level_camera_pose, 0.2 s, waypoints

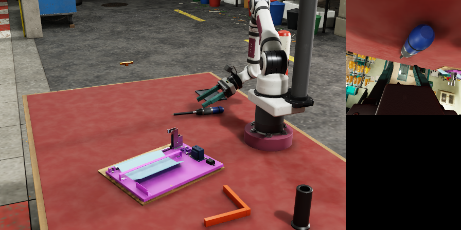R 111 637 1665, -86 44 -25, 33 12 -94, 46. Camera 1456, -1 38 92, 100 2 0
R528659666414544475533512406046

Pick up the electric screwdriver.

R530661666414546480523503403046
